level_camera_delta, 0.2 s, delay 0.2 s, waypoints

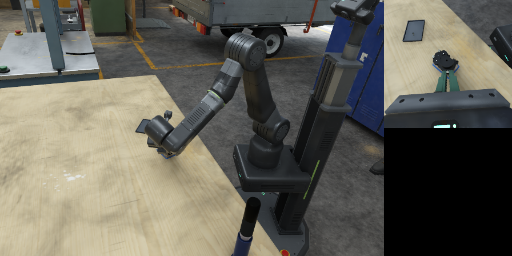R -57 672 891, 7 78 62, 99 0 -11, 6. Base. Camera 1488, 3 54 84, 100 -6 0

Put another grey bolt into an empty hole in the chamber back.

R500500500499500500502 B500500500
